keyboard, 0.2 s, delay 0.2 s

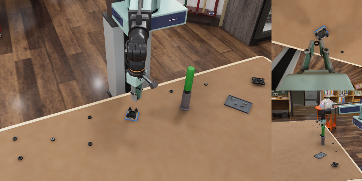R 4 771 846, 0 100 1, -68 1 -74, 17. Base. Camera 879, 0 66 75, 100 0 0

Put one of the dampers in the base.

> f18 x5
